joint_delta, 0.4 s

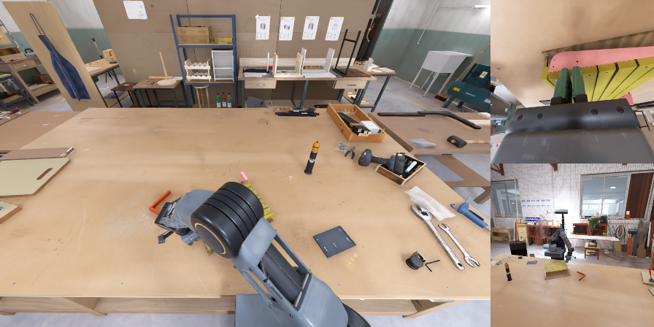R joints -55 43 94 -23 54 131, 377 352 839, 18 -30 -94, 87 50 0, 6. Torso joints 470. Base. Camera 25 167 1507, 76 1 -65, 1 -100 0

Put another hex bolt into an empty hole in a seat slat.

R500505502498493503494 B500500500
